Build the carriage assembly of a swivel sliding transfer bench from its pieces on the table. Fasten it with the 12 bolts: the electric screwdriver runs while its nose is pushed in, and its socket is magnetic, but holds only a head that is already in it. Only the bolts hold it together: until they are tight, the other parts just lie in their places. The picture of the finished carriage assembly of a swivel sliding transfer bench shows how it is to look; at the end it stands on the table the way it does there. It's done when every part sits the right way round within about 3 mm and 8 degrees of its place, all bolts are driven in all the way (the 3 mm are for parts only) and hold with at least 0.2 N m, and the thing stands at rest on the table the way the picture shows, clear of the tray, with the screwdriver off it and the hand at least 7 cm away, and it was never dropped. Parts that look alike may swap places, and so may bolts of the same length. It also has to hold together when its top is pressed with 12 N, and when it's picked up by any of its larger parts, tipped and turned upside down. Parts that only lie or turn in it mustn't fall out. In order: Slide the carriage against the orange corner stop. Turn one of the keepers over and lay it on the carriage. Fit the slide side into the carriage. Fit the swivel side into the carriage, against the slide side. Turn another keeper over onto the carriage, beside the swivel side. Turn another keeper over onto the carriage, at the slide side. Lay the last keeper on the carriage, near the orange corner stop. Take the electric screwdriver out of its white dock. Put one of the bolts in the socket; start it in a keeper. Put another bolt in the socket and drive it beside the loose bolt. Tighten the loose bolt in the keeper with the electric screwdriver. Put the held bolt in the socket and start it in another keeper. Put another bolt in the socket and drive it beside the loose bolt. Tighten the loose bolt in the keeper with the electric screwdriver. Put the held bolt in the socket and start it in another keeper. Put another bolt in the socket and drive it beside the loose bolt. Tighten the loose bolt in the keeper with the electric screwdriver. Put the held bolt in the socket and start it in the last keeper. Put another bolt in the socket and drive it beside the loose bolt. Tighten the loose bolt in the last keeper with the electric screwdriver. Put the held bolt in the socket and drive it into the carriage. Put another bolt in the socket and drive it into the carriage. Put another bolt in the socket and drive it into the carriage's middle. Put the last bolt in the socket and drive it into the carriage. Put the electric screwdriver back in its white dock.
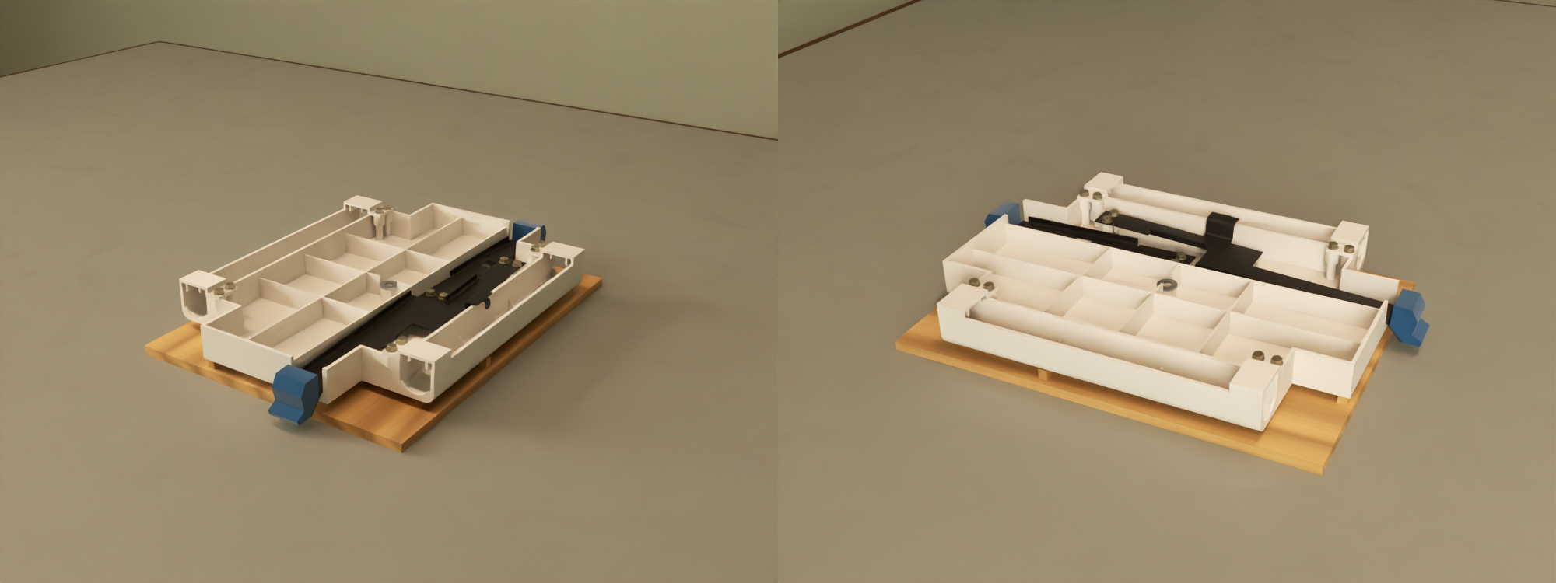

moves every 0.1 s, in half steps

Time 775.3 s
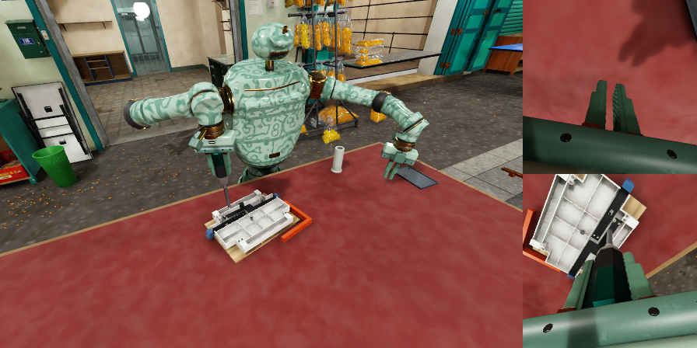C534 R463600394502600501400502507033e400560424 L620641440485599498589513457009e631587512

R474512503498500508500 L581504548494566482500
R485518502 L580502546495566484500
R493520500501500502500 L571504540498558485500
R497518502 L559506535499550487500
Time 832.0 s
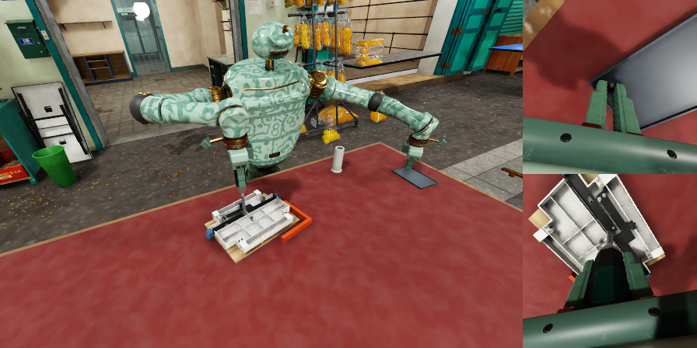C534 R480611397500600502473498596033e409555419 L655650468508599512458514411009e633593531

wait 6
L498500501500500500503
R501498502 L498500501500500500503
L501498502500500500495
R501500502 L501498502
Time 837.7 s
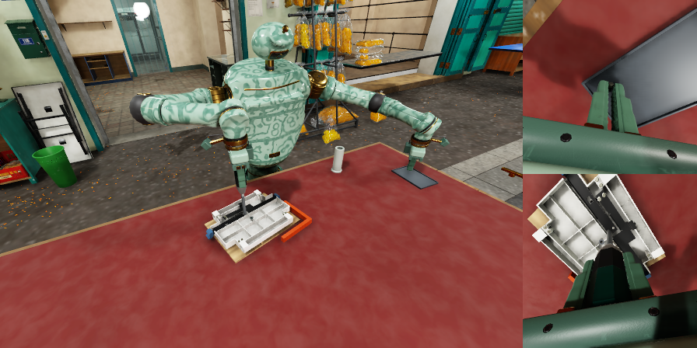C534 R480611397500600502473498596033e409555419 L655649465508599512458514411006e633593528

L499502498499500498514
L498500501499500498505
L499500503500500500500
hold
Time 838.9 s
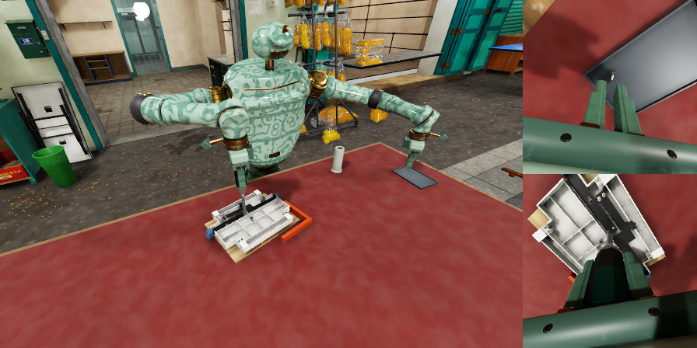C534 R480611397500600502473498596033e409555419 L654645466502600500457501410011e634591535

L500498500
hold
L498498501
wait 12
L500500500
L500506500500498500500
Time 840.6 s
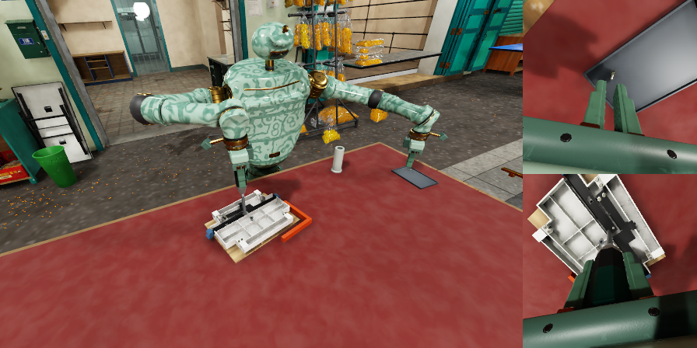C534 R480611397500600502473498596033e409555419 L654645466502600500457500410011e634591536

L500514500500496500500
L500520500500494500500
L500520500499494498500
L497512499
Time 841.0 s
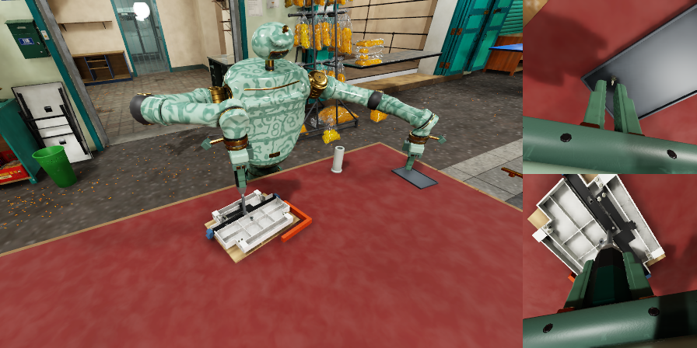C534 R480611397500600502473498596033e409555419 L654649466502600500461500408011e633592535

L497506499
hold
hold
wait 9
L502498499
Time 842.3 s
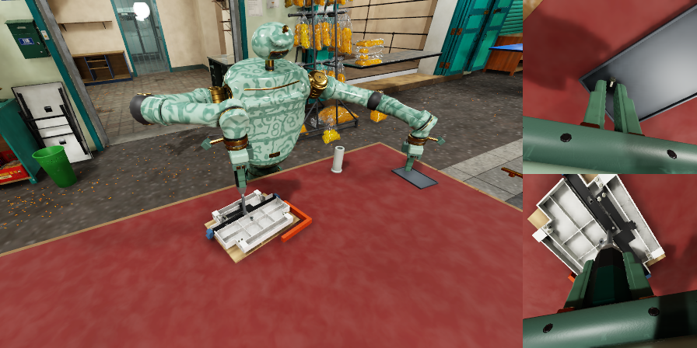C534 R480611397500600502473498596033e409555419 L654650465503600499461500408011e633593535

L502500499
hold
hold
L500500500500500500497
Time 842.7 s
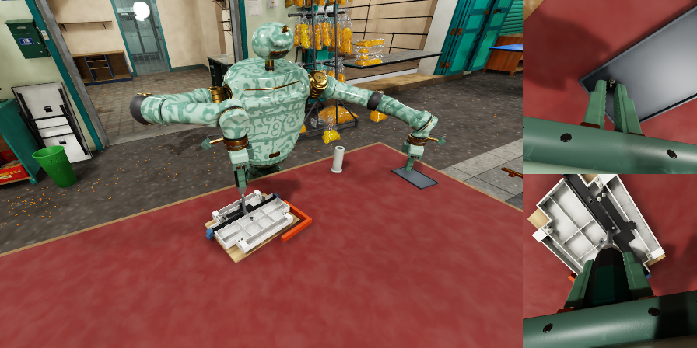C534 R480611397500600502473498596033e409555419 L654650465502600499461500408011e633593535

hold
hold
hold
hold
L498498501500500500493
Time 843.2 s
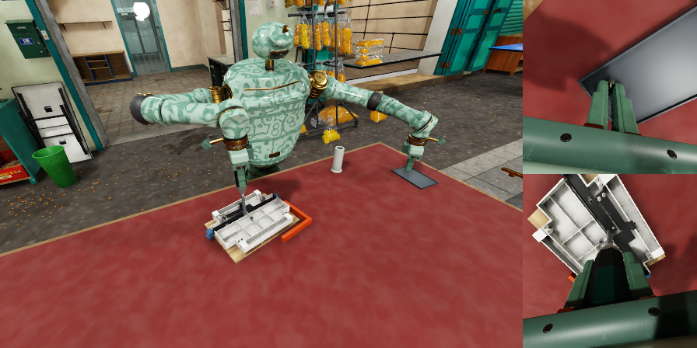C534 R480611397500600502473498596033e409555419 L654650465502600499461500408002e633593535

hold
hold
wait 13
R500502500 L501498502
R500506500 L501496502
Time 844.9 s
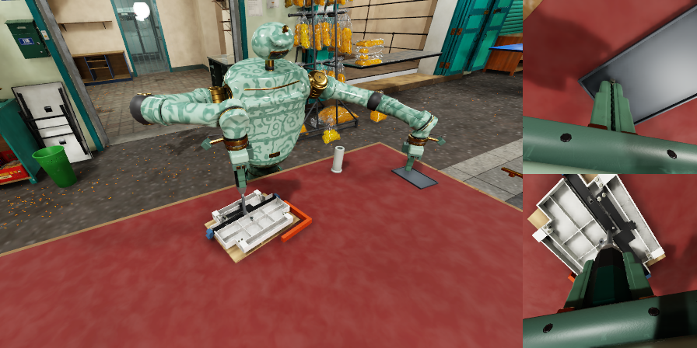C534 R480611397500600502473498596033e410555419 L654650465502600499461500408002e633593535

R500508500 L499488503
L498474501500498500500
L490462494499492503500
R497506499 L469460486499476505500
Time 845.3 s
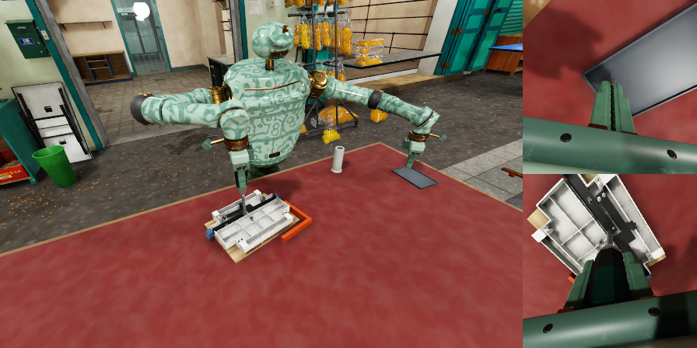C534 R480612397500600502473498596033e410555419 L653645465502600499464500407002e634591535

L446468478501460509500
L422480469501444513500
L407488459502434515500
L403490456505432516500
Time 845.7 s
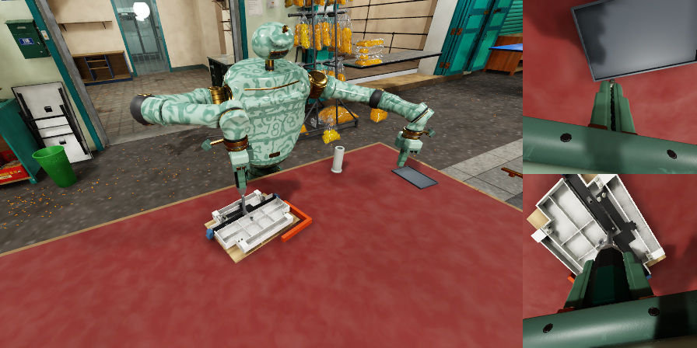C534 R480612397500600502473498596033e410555419 L637640458494600498503498400002e634590531

L402488457506430518500
L403488459507430519500
L404490458508430518500
R500506500 L405490455513430518500
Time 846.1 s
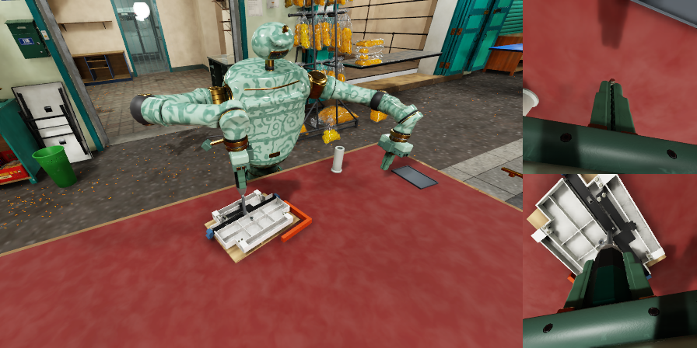C534 R480612397500600502473498596033e410555419 L616638449482598497554507416002e633590523

R500508500 L404490454513432518500
L401490453515432519500
L401490456518432520500
R500506500 L402488457518434520500
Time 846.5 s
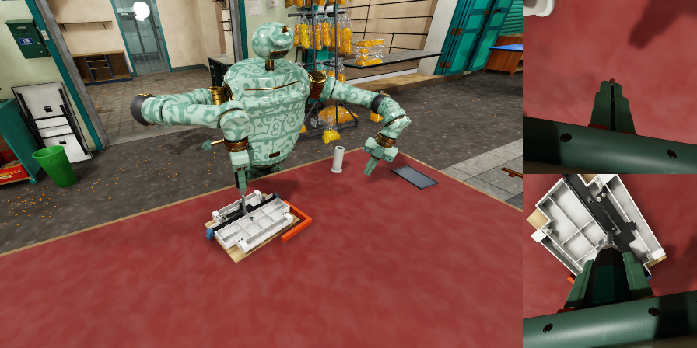C534 R480612397500600502473498596033e410555419 L595636439470595496586525455002e630590511

L405486460520434519500
R500508500 L405484463523434519500
L404484461524436521500
L404484458525438520500
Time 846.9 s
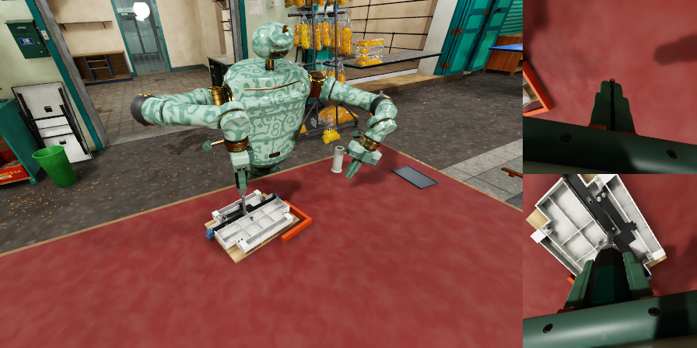C534 R480613397499600502473498596033e410556419 L573633431458591494591542506002e625589500

R499508498 L407486454528438521500
L407490454528438521500
L405490455531438521500
L406486457534438522500
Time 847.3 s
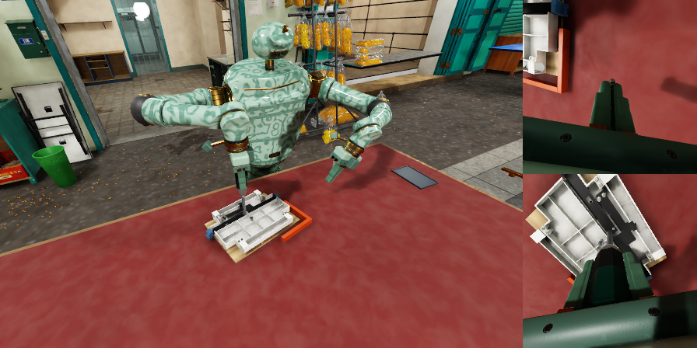C534 R480613397499600502473498596033e410556419 L552630421448585493569547556002e617588487

L407484459534440522500
L410488460535442521500
L407490459538444522500
L405490460538444522500
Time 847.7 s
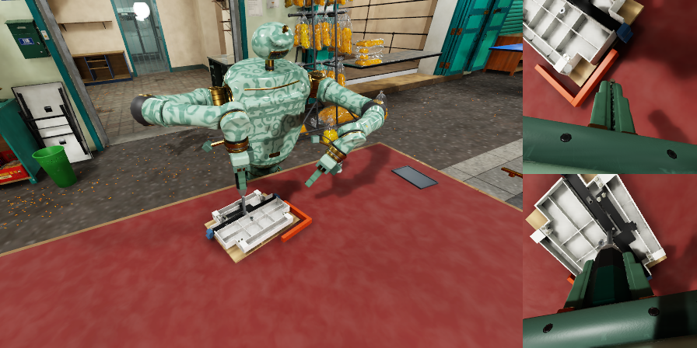C534 R480613397499600502473498596033e410556419 L531628412438578491529534590002e606586476

L406490462540446521500
L410488460541448523500
L420496461535454521500
L439518470524468514500
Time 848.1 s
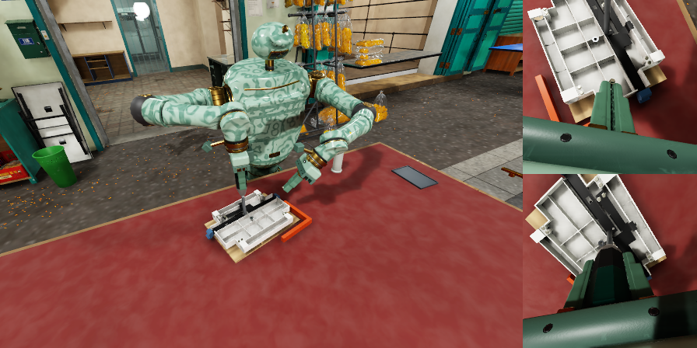C534 R480613397500600502473498596033e410556419 L511626404430570488489505599002e593586468

L460538482514482508500
L478552490506492503500
L487558494
L488548495
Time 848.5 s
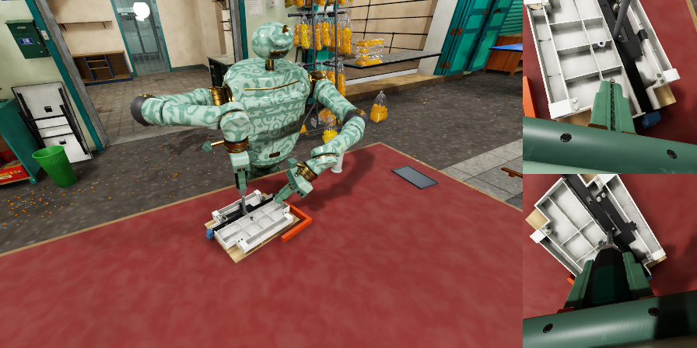C534 R480613397500600502473498596033e410556419 L505636401428568488481498598002e586592466

L491534496
L495524499
L497516499
L501510497
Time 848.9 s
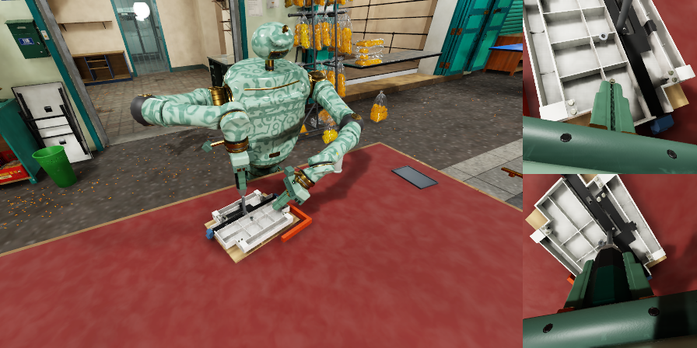C534 R480613397500600502473498596033e410556419 L503642400428568487481498598002e584595466

L501508497
hold
L499506498
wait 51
R499504498
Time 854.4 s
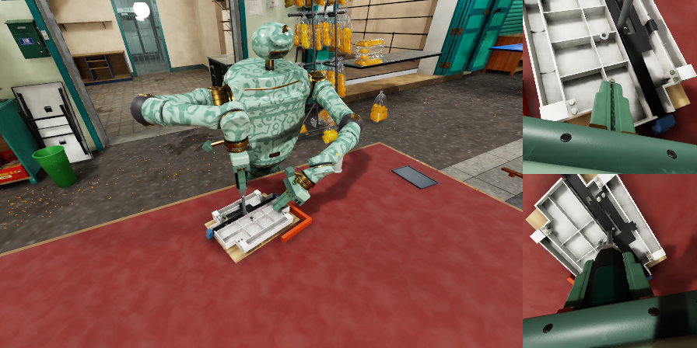C534 R480613397500600502473498596033e410556419 L503642400428568487481498598002e583595466

R499502498
R499494498
R499480498
R502464499
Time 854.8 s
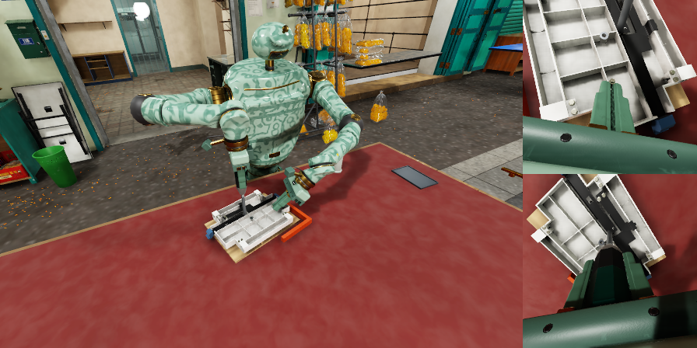C534 R480611397500600502473498596033e410555419 L503642400428568488481497598002e583595466

R502444499 L499504498
R500442500 L497496499
R502458499 L497480499
R510472501502500496500 L503464501
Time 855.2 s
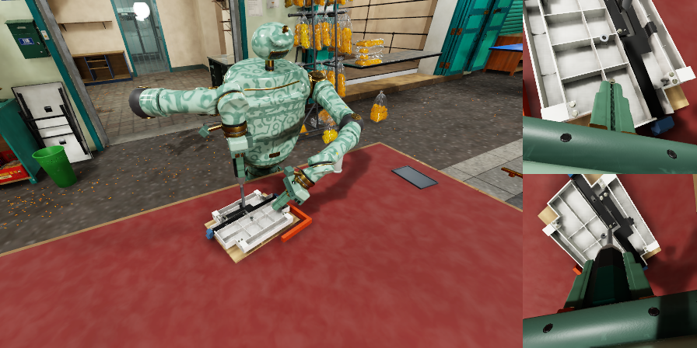C534 R480601396500600502473498596033e411550420 L503640400428569487481498598002e584594466

R525480499502500487500e504494500 L514456501
R546482496504500475500 L529458497500500500500
R573480495507500459500 L553472492501500497500
R593476493508500449500 L576482491501500495500
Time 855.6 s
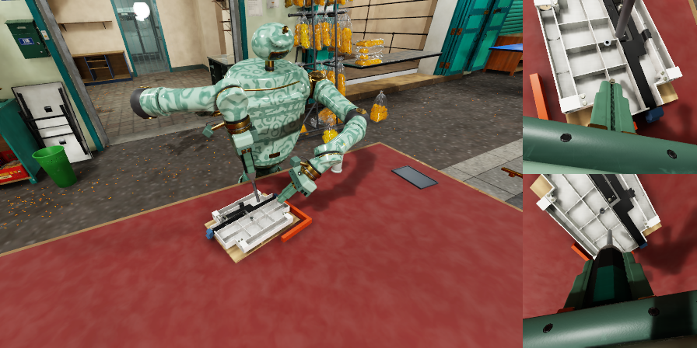C534 R488597396514599505473499596033e412551419 L508633399429569487480498598002e589590466

R599476492508500445500 L588494493500500493500
R593482490508500449500 L588500493500500493500
R577494493505500460500e514526488 L585498495502502492500
R556506498503500473500 L577496497
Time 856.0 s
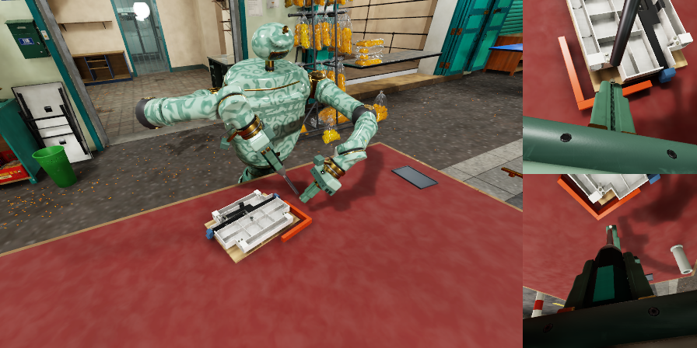C534 R510593394551586511473504596033e415558416 L529631397433573488480498598002e596587470

R533510502 L559498498501500495500
R515508503 L535500501
R504504502 L514500501
hold
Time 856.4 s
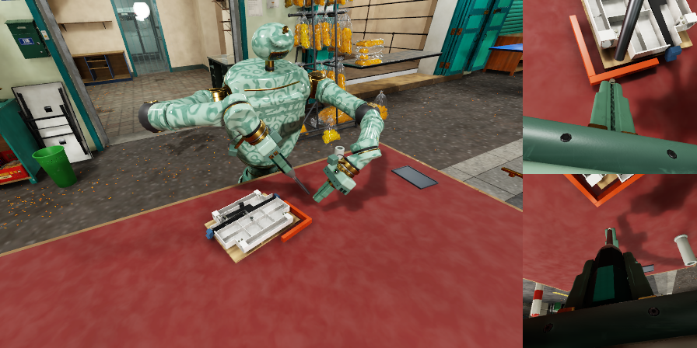C534 R515595394555582511473505596033e416560415 L538631397435575488480498598002e599586471

hold
hold
hold
R499496503501500497500
hold
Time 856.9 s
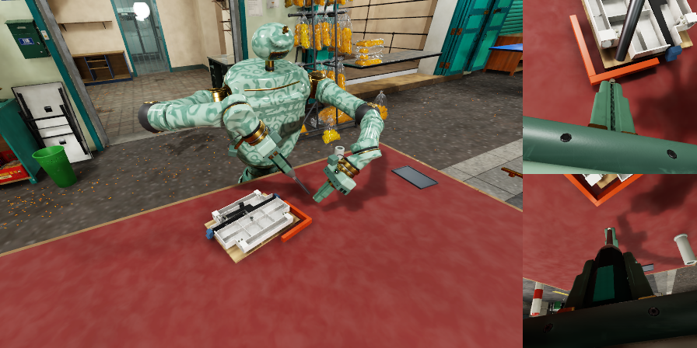C534 R515595394556582512473505596033e416560415 L538631397435575488480498598002e599586471

R498498501500500500500
hold
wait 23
R501498502
R505500501
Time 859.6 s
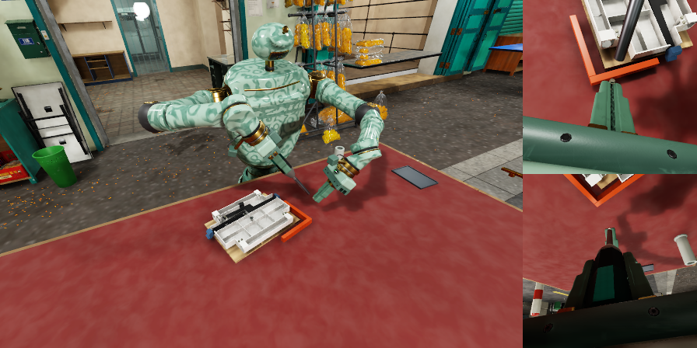C534 R515595394556582512473505596033e416560415 L538631397435575488480498598002e599586471

R508506502
R513514502
R515516503
R514512504
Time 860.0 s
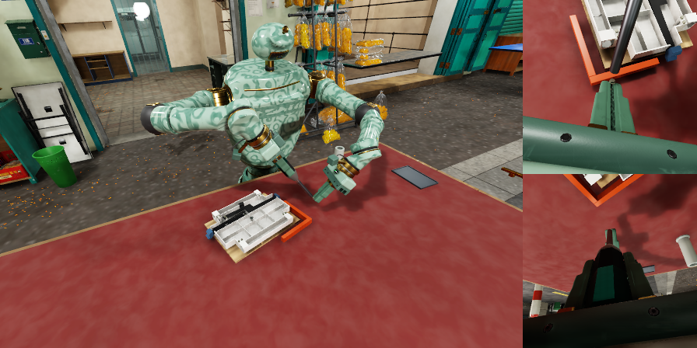C534 R518599394556582512473504596033e418561413 L538631397435575488480498598002e599587471

R509508504 L501496502
R506506503
R504502502
hold
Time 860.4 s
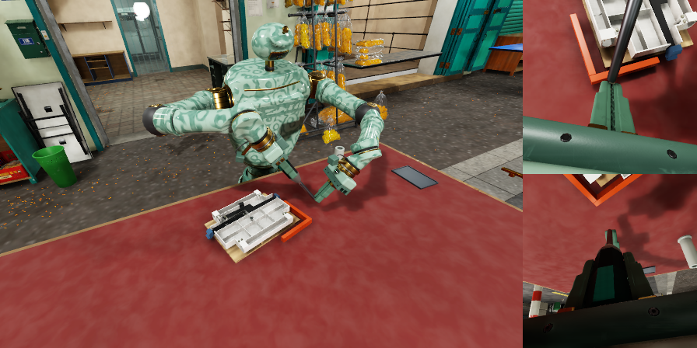C534 R520600394556582512473504596033e420562413 L539632397435575488480498598002e599586471

R502500503
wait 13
R501498502
hold
R499496503
R499494503
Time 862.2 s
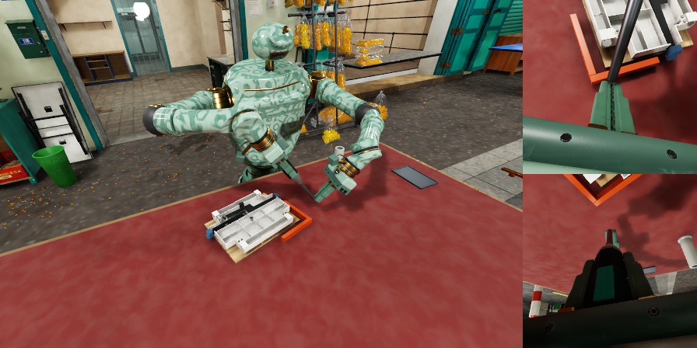C534 R520600394556582511474505596033e420562413 L539631397435575488480498598002e599586471

hold
R501498502
R501500502
hold
R502500503497496499500
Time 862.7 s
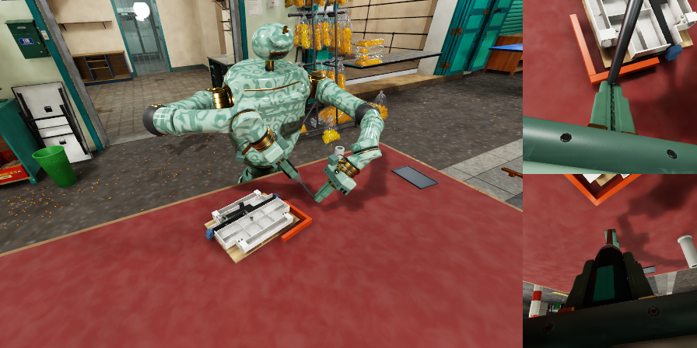C534 R520600394556582512473505596033e420562413 L539631397435575488480498598002e599586471

R502500503492490498500
R501498502487482498500
R501498502484476496500
R501500502481472495500
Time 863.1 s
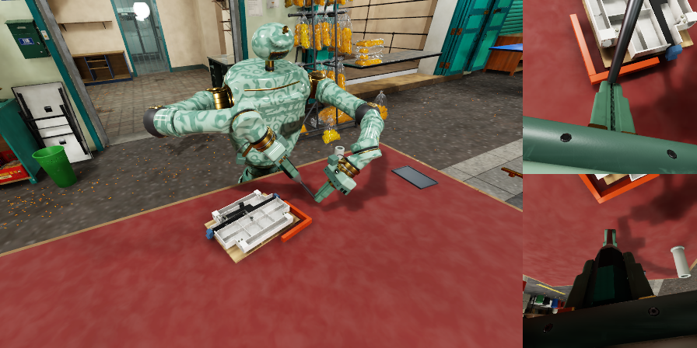C534 R520600394556582511459515590033e420563413 L539631397435575488480498598002e599586471

R499500503479472496500
R499498503479470496500e502500499
R501498502479470496500 Le502494499
R502498503480472498500
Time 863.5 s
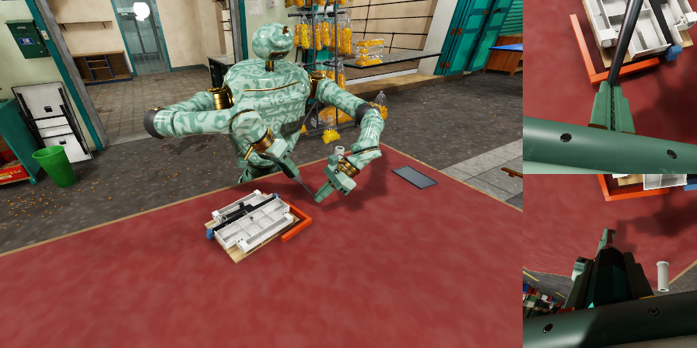C534 R519600394556582511441530575033e420564413 L538631397435575488480498598002e599586471

R502498503480472498500 L498496501
R501500502479472496500
R501500502479470496500
R501500502479470496500
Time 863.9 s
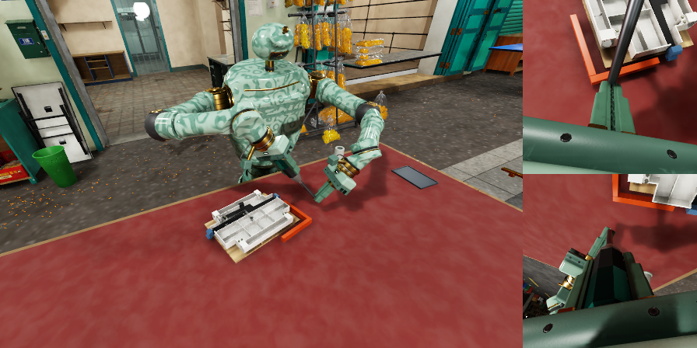C534 R519601395555583511427542554033e420566412 L538631397435575488480498598002e599586471

R502500503480472498500
R499500503480472498500
R499500503479472496500
R501500502479472496500
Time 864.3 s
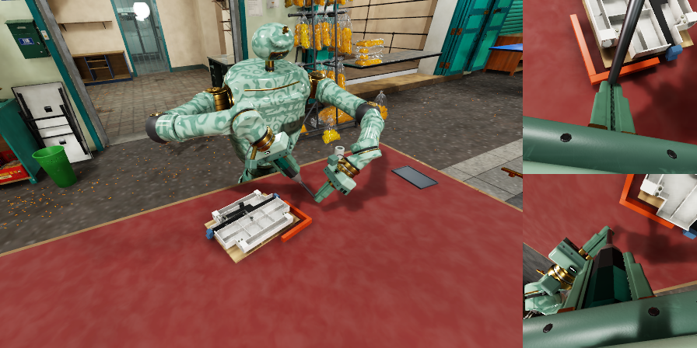C534 R518601395556582510419551530033e420568412 L538631397435575488480498598002e599586471

R501500502480472498500
R501500502485476497500
R501502502487482498500
R501500502493490500500
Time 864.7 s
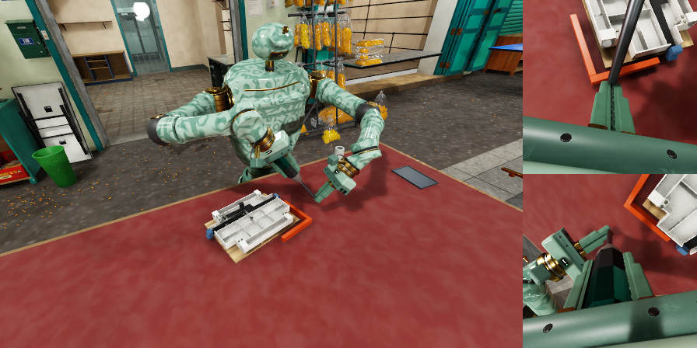C534 R518601394555583510417554511033e421569412 L538631397435575488480498598002e599586471

hold
R499498503
R498498501
hold
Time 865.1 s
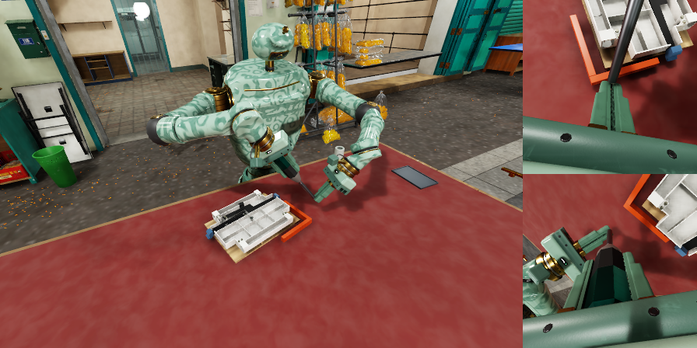C534 R518601394555583510417554510033e421569412 L538631397435575488480498598002e599586471

R501498502
hold
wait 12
R499498503
R497496502
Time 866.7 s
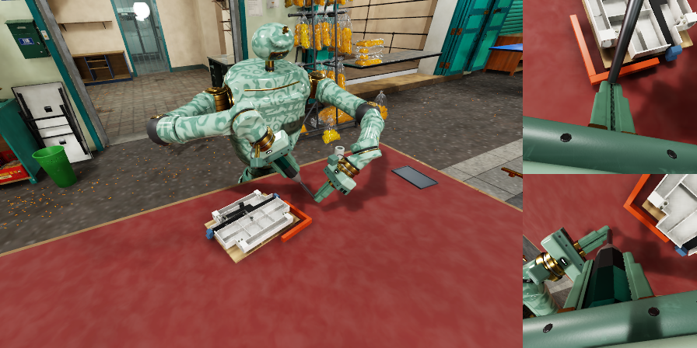C534 R518601394555583510416554510033e421569412 L538631397435575488480498598002e599586471

hold
R501498502
hold
hold
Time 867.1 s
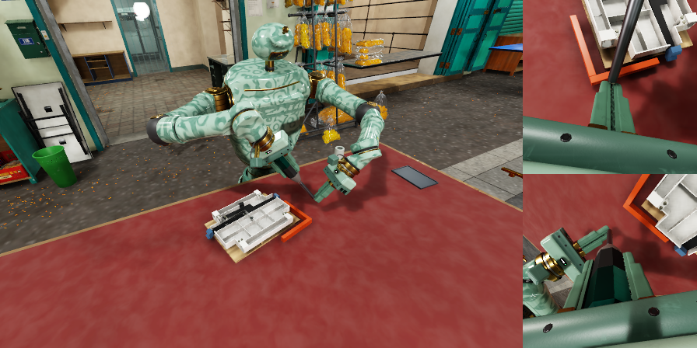C534 R518601394555583510416554510033e421569412 L538631397435575488480498598002e599586471

R500498500502502499500
R498498501506510499500
R499498503510518501500
R499498503515522503500
